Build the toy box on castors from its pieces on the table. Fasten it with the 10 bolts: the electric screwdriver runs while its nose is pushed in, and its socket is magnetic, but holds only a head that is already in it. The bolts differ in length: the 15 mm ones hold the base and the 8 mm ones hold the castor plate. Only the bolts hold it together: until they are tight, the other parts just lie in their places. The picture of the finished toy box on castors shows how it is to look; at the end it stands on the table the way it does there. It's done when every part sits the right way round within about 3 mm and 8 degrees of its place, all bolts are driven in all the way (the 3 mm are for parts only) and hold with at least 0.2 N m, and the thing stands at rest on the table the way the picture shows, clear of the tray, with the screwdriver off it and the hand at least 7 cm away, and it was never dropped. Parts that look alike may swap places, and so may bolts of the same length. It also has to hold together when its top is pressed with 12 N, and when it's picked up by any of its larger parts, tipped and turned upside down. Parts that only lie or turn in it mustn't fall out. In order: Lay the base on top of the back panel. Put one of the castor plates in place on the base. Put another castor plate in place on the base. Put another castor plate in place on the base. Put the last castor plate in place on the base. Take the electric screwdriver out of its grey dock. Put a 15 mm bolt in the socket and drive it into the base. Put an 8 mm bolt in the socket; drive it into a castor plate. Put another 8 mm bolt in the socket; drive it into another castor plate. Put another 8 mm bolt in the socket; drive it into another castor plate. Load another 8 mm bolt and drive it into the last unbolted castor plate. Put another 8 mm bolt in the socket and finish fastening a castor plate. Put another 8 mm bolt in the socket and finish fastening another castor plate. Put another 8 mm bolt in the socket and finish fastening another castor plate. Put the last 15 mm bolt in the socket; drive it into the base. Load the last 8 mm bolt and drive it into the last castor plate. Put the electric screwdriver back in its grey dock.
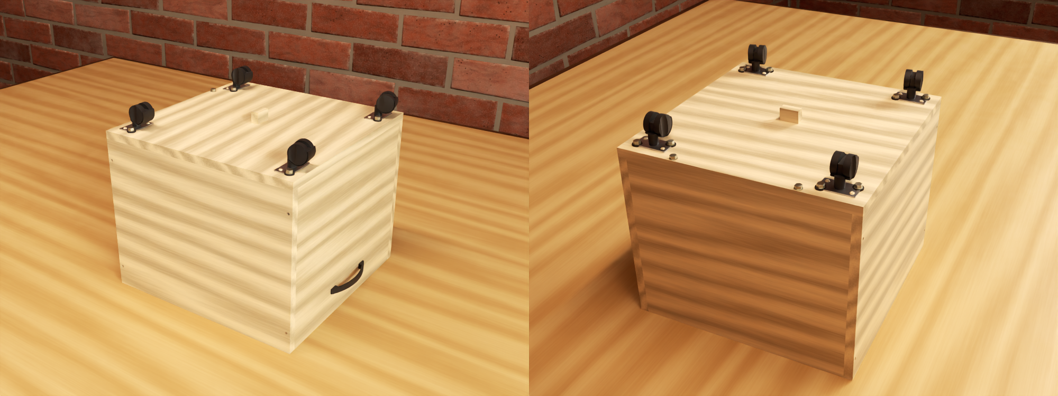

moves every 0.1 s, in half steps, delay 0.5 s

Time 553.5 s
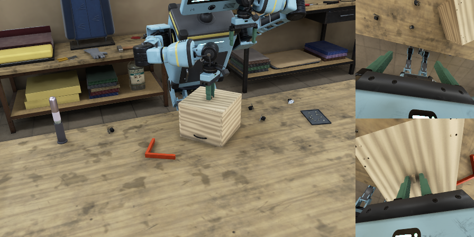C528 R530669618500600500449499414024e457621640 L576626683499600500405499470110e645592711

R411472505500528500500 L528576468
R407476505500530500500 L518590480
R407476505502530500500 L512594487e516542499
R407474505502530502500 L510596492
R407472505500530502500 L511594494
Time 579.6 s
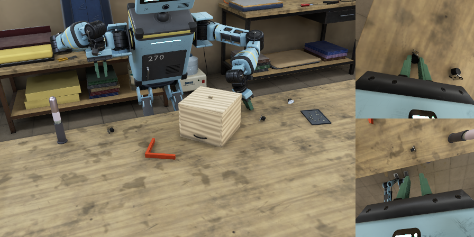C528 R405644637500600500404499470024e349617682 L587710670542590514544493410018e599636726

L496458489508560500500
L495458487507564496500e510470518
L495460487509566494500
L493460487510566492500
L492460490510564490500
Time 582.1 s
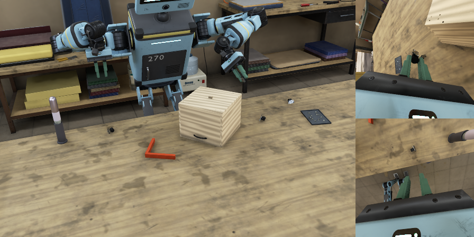C528 R405644637500600500404499470024e349617682 L573661652543559431446578532018e604608740

L467494470502534444500e488514472
L467492470502534442500
L467492468502532440500e484506471
L467494468500528441500
L469496472500526441500e484514471
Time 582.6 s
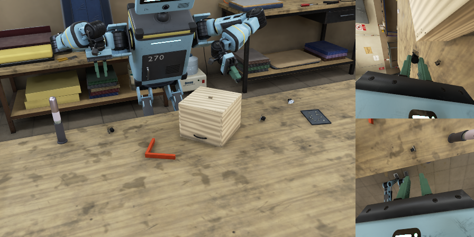C528 R406644638499600500404499470024e349617682 L565659644538543418504588548018e600608733

Re500502500 L470496474499524439500e487520476
L473498477498520443500e489524478
Re502506498 L478504482498514453500
L485502487496510470500
L491518494499506484500e496522491
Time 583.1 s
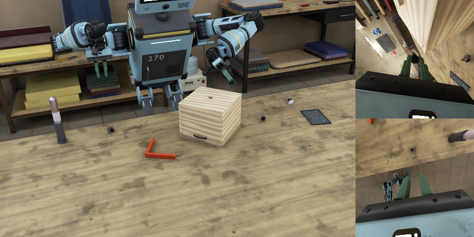C528 R406644637499600500404499470024e349616682 L556657636531525408562568539018e596610725

L495510495498502492500e501524496
Re500496500 L498514498
L500506498500500500500e502512500
Re498494502 L500504498
L502510502
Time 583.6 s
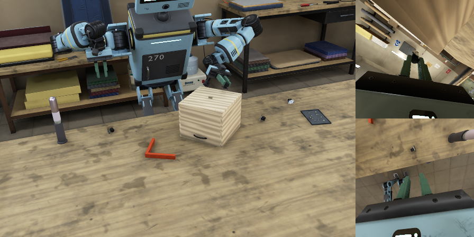C528 R405644637499600500404499470024e349617682 L550658631525511404589536527018e593615720

hold
hold
L498502500
hold
L500500500
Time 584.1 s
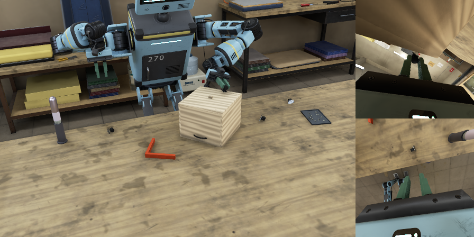C528 R405644637500600500404500470024e349616682 L549660630525510404590534527018e593618719

hold
hold
hold
hold
hold
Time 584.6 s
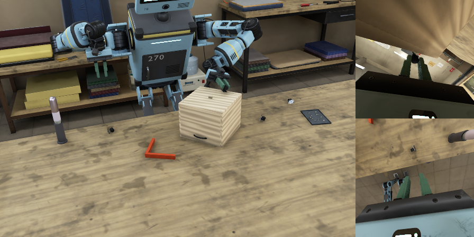C528 R405644637500600500404499470024e349616682 L549661630525511404590534527018e593618719

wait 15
L500504500
L500510500
L500512500
L500508500
L500506500
hold
L502504500
L500504500
L500504500
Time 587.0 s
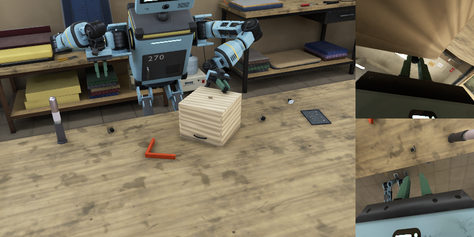C528 R406644637499600500404499470024e349616682 L549663630525511404590534527018e593619719

L500504500
hold
L502502500
hold
hold
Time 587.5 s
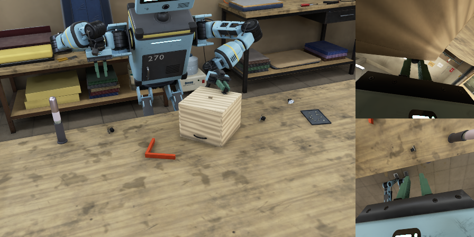C528 R406644637499600500404499470024e349616682 L549664630525511404590534527018e593620719

hold
hold
hold
hold
L500502500502500500515
L500502500502500500508
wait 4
